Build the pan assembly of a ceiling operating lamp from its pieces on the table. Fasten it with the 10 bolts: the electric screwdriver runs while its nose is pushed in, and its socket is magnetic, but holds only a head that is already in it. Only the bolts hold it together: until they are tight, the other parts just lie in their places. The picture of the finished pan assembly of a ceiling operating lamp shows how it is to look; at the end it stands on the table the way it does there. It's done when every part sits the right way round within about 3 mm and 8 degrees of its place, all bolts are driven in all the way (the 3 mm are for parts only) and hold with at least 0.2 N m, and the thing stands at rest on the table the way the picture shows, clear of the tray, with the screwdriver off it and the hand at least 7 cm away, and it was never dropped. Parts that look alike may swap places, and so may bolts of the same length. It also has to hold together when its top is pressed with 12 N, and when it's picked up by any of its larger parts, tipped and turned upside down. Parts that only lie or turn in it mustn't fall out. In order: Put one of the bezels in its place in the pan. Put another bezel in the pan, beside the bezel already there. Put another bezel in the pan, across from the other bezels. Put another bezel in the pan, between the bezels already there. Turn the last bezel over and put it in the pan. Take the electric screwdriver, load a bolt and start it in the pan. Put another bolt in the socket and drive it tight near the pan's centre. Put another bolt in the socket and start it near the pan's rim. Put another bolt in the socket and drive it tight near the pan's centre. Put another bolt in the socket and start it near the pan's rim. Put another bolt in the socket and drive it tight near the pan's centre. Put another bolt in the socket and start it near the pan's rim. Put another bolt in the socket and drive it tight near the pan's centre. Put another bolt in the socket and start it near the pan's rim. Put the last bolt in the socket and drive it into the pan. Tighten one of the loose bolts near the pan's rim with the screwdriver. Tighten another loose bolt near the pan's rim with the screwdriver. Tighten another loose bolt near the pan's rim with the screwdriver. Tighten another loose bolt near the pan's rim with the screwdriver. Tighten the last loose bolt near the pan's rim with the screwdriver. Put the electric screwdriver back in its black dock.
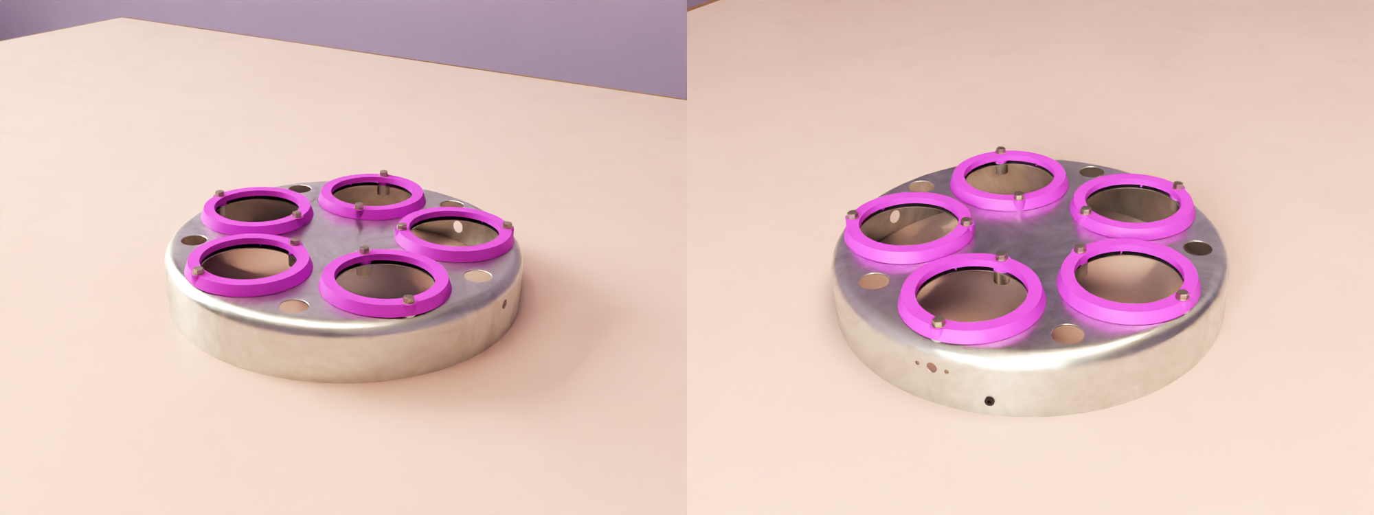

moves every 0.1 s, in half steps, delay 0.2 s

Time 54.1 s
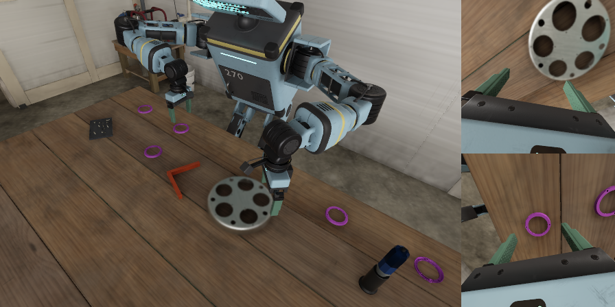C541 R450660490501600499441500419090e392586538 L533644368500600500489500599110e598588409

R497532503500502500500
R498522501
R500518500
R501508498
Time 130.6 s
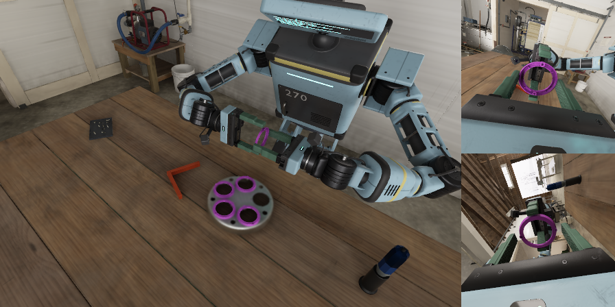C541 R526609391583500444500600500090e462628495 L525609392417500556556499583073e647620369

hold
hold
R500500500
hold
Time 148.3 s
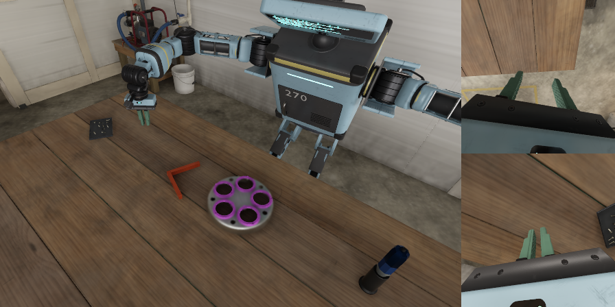C541 R416656470500600500400500497011e453592536 L659615303500600500583500556060e678581375

B505484500
B507479500
B508476500
B509472500
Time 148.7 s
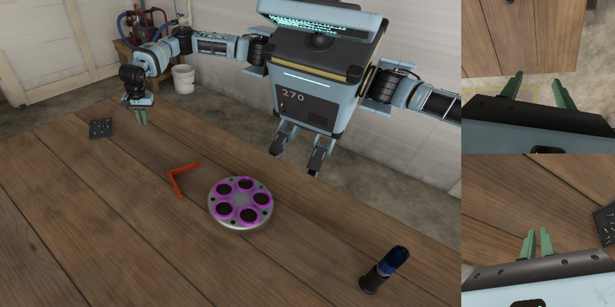C541 R412656471499600500400499497011e449592537 L655616304500600500583500556060e674581376

B510469500
B511467500
B511465500
B511463500
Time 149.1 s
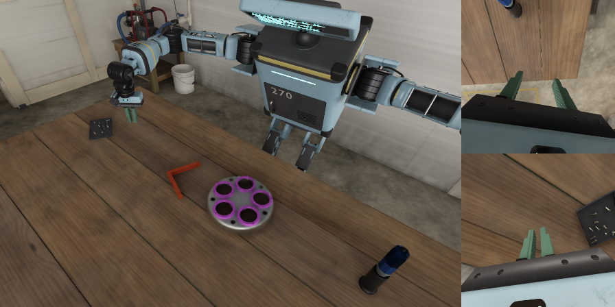C541 R400656475500600500400500497011e437592541 L643616307500600500583500556060e662581379

B512463500
B512463500
B512464500
B511466499
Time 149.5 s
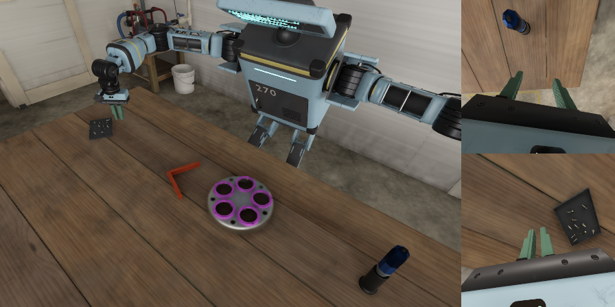C541 R384656479500600500400500497011e421592545 L627615312500600500583500556060e646581384

B510468499
B509471500
B508474501
B507478500
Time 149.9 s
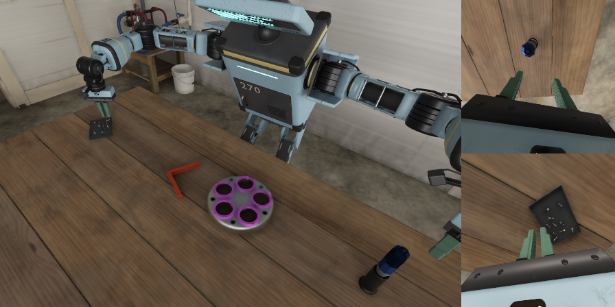C541 R368656484500600500400500497011e406592550 L611615316500600500583500556060e630581388

B506483500
B504488500
B503493500
hold
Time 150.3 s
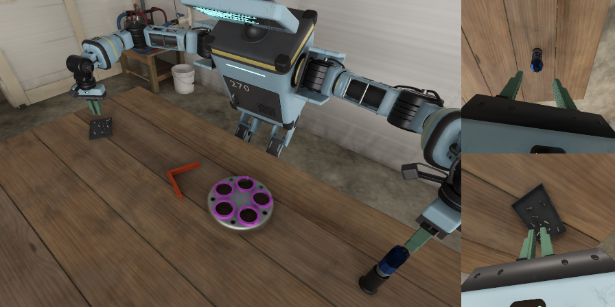C541 R358657487500600500400500497011e396592553 L601615319501600500583500556060e620581391

hold
hold
hold
hold
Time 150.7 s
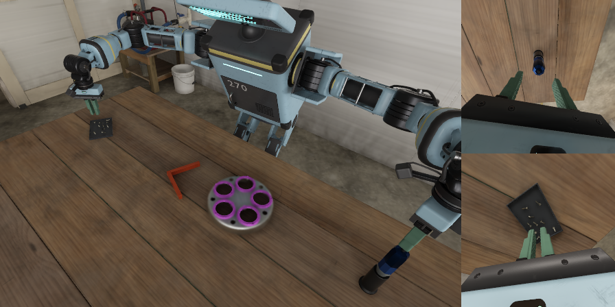C541 R356656487500600500400500497011e394592553 L600615319500600500583500556060e619581391

hold
hold
hold
hold
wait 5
